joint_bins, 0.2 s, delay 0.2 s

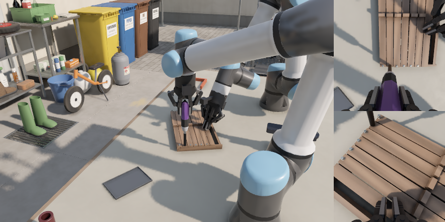R joints 35 12 142 178 80 -23, 323 -18 813, 22 38 -90, 87 -50 0, 9. L joints 24 -8 120 112 90 140, 377 136 952, 0 0 -100, -89 -45 0, 29. Camera 72 1046 1454, 34 -82 -47, -93 -38 -2

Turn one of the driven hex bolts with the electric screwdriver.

128 128 128 128 128 128 28 129 126 128 126 128 129 55
